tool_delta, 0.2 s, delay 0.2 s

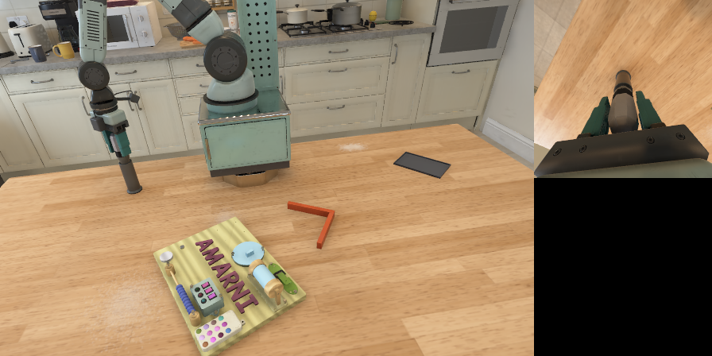R -468 425 865, 0 100 0, 85 0 -53, 46. Camera 575, -4 54 84, 100 7 0

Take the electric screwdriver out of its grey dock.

R502501501
